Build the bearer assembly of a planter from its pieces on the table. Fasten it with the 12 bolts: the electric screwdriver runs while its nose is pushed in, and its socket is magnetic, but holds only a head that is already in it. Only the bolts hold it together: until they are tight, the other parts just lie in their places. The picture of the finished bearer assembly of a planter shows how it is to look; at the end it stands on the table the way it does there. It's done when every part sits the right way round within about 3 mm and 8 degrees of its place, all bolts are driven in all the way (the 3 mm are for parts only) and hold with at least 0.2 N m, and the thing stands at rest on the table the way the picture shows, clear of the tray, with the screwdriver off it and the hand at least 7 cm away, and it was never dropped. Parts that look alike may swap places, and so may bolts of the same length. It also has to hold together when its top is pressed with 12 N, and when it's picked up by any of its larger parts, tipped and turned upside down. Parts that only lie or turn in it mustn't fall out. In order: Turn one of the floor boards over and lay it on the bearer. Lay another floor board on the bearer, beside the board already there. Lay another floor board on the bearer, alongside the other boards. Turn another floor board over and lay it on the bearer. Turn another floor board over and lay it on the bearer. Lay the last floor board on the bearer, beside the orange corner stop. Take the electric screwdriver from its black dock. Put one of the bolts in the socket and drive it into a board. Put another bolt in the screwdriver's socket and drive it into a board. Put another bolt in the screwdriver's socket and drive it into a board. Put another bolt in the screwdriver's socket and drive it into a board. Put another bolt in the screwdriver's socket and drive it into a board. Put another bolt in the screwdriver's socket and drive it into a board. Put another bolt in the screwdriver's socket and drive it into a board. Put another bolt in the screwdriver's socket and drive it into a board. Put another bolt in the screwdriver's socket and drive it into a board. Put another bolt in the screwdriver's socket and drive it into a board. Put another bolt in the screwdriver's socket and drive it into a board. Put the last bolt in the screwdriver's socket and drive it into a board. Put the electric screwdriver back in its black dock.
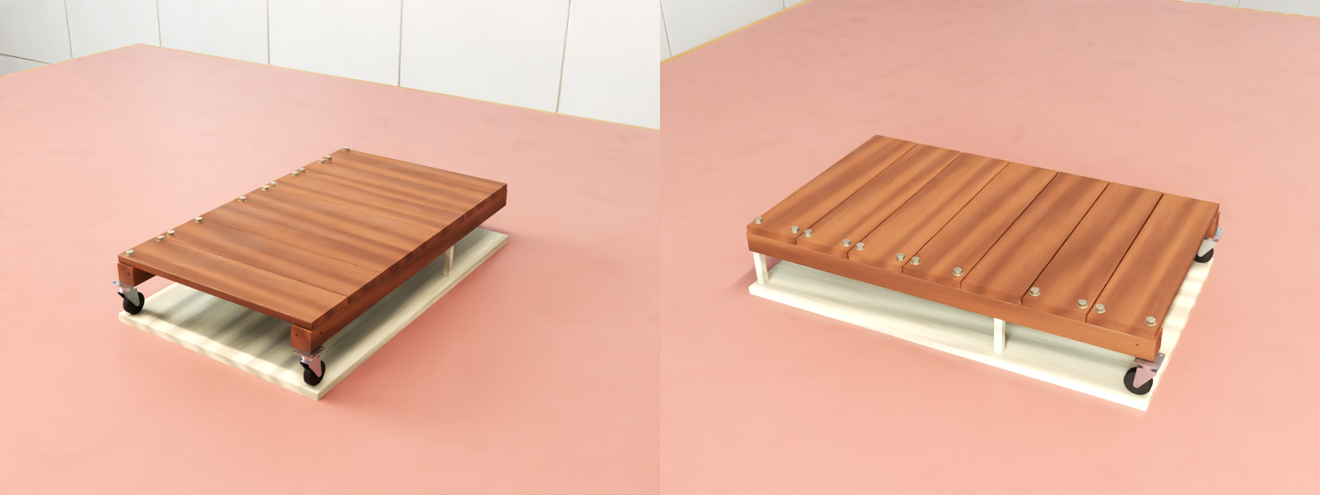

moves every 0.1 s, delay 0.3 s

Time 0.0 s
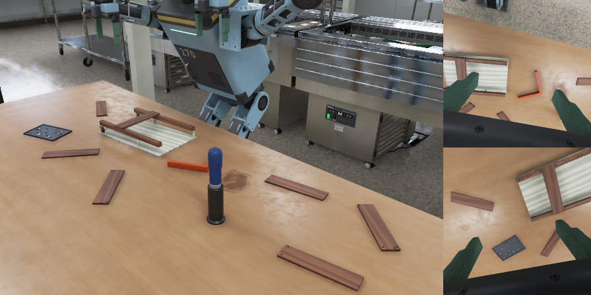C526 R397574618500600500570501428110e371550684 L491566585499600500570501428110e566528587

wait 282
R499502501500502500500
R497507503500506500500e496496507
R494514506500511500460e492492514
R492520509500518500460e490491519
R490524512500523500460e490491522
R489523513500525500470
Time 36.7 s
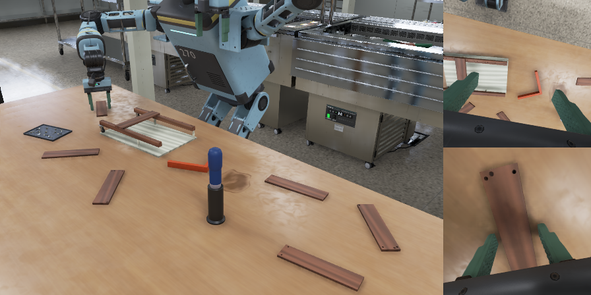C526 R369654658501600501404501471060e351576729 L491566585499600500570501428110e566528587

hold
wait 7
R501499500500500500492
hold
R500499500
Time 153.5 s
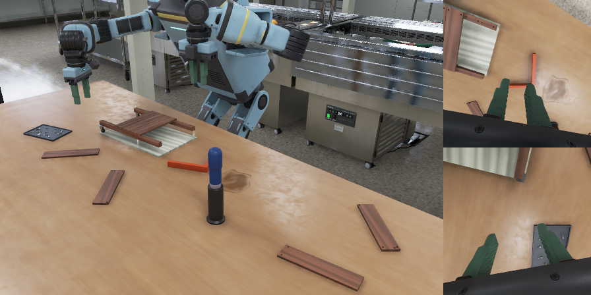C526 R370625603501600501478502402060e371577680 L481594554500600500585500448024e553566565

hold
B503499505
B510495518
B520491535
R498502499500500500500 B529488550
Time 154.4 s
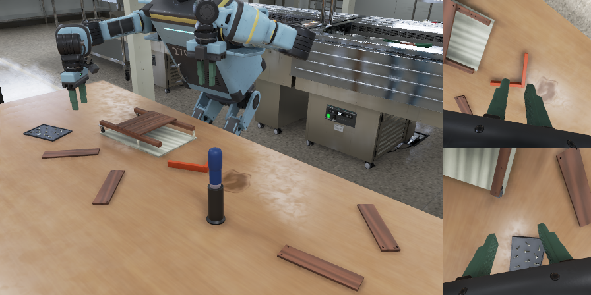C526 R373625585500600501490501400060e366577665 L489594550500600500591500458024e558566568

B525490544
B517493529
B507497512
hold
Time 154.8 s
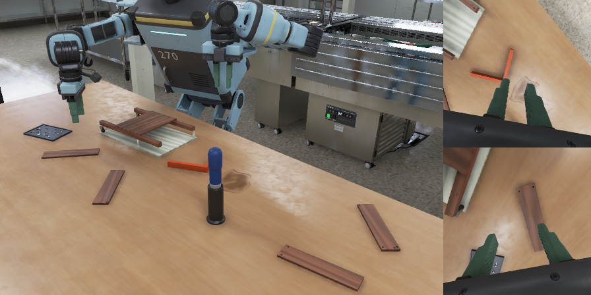C526 R381625559500600501509501400060e359577635 L501594545500600500597500475024e566566576

hold
hold
hold
hold
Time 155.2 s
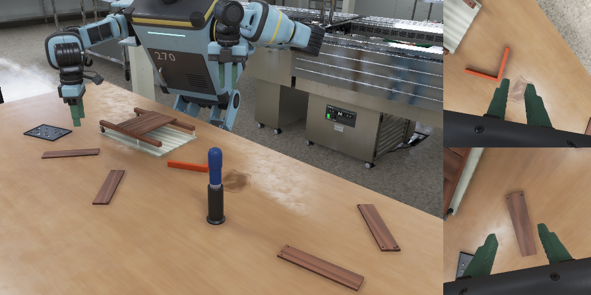C526 R383625554500600501512501401060e358577626 L504594545500600500598500479024e568566578

hold
hold
hold
hold
hold
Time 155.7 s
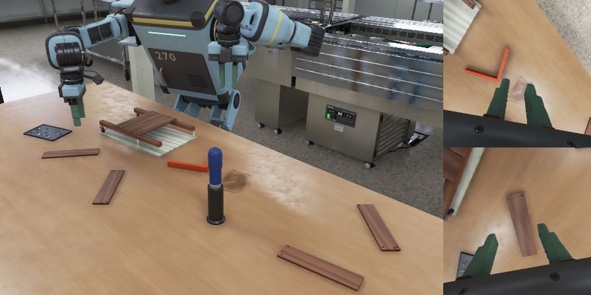C526 R383625554500600501512501401060e358577627 L504594545500600500598500479024e568566578

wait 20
R500502500
R498507499
R497515498
R496527498500499500500
R495536497
R494537497
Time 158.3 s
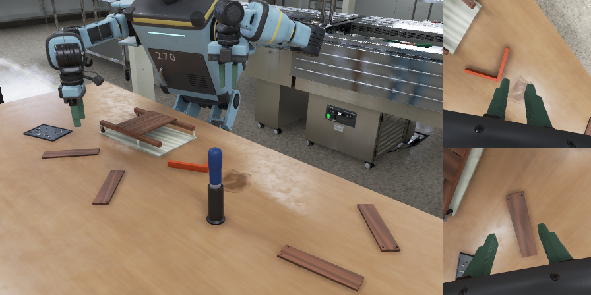C526 R383627554500600501512501401060e358577627 L504594545500600500598500479024e568566578

R495533498500499500500
R497528498
R499523499
R499515500
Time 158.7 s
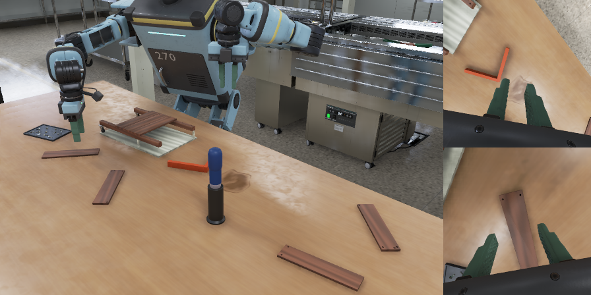C526 R381640553500600501513501401060e360584627 L504594545500600500598500479024e568566578

R499509501
R500504501
R500501500
hold
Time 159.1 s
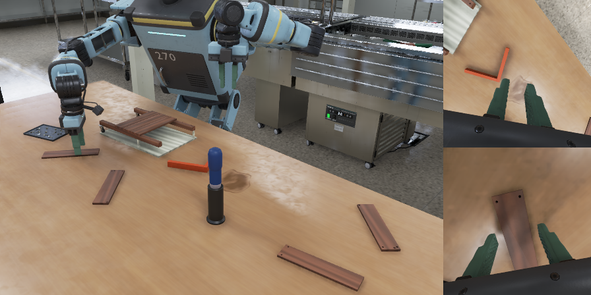C526 R380650552500600501514501401060e362589627 L504594545500600500598500479024e568566578

R500500500
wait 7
R500502500
R500504499
R500504499
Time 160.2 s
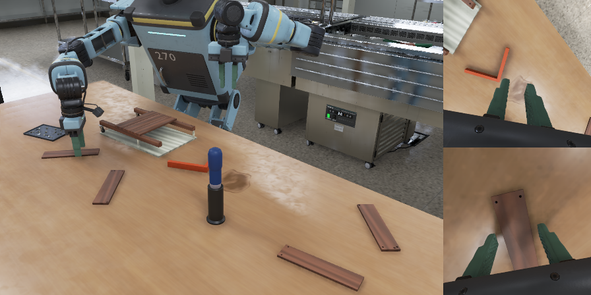C526 R380652552500600501514501401060e362589627 L504594545500600500598500479024e568566578

R500504500
R501504500
R500503500
R500502500
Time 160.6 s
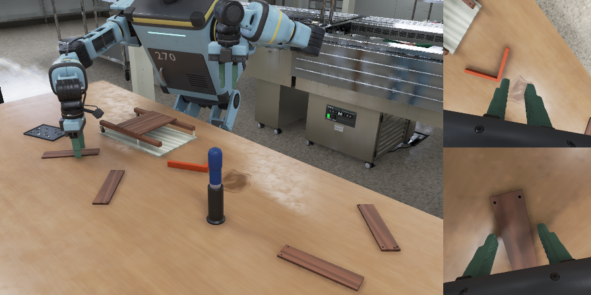C526 R380653552500600501514501401060e362590627 L504594545500600500598500479024e568566578

R499503500
R500500500
hold
hold
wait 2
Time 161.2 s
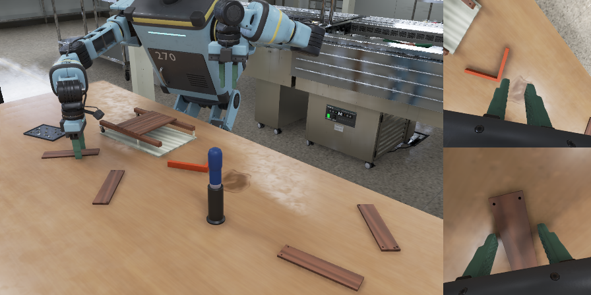C526 R380654552500600501514501401060e362590627 L504594545500600500598500479024e568566578

hold
hold
hold
R500499500
R500497501500500500492
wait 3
R500500499500500500483
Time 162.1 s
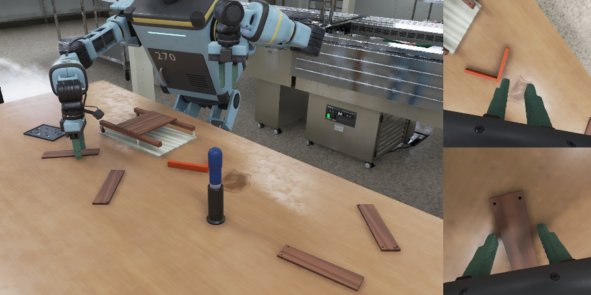C526 R380653552500600501514501401057e362590627 L504594545500600500598500479024e568566578

hold
R500500500
hold
R500500500500500500492
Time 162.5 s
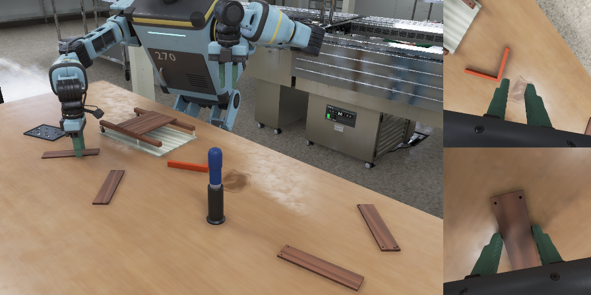C526 R380653552500600501514501401043e362590627 L504594545500600500598500479024e568566578

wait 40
R500497500
R501489500
R503478503500499500500
R507467511500496500500
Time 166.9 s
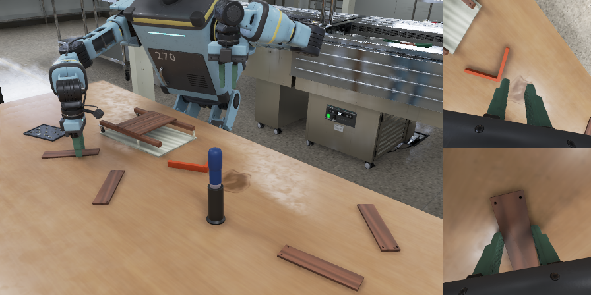C526 R380653552500600501514501401042e362590627 L504594545500600500598500479024e568566578

R511463519500493500500
R516466524500491500500
R520470527501488500500
R522473530501486500500
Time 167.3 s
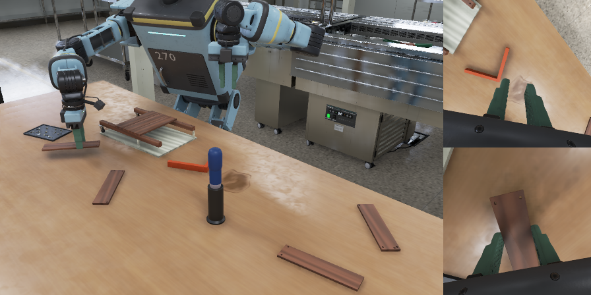C526 R382644554500600500517500401042e358586628 L504595545500600500598500479024e568566578

R523475532501486500500
R524478534501485500500
R525481535501485500500
R525484534501485499500
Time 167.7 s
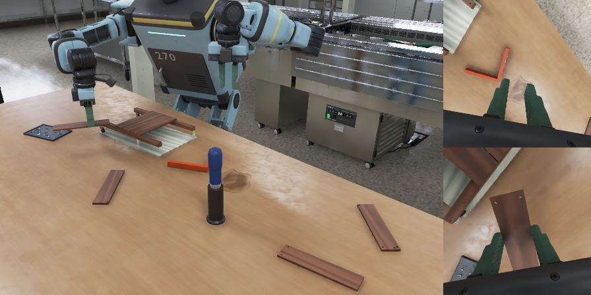C526 R390630566499600500533500406042e351581632 L504595545500600500598500479024e568566578

R525489534501484499500
R524494537501484500500
R525498539500486500500
R527501539500487500500e500496500
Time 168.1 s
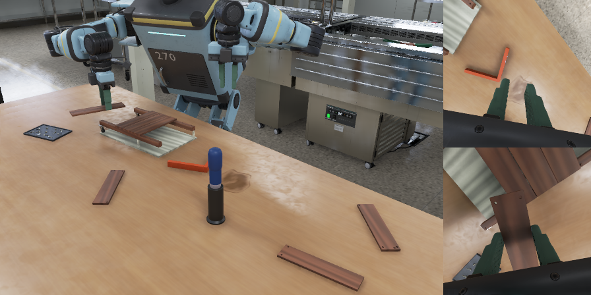C526 R401622580500600500553500416042e347578635 L504594545500600500598500479024e568566578

R527502537501487500500e502489497
R525502533501489500500
R519502526501493499500
R512501517501496499500
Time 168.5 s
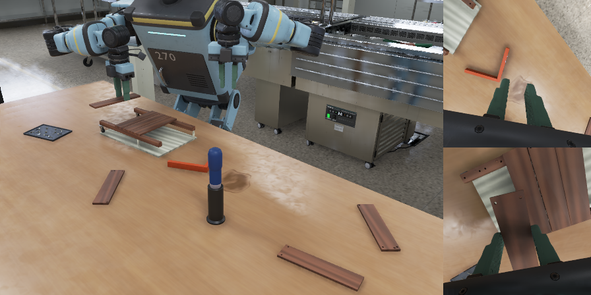C526 R412620597499600500571500429042e346577636 L504594545500600500598500479024e568566578

R506500509501498500500
R502500503500499500500
R501500500
hold
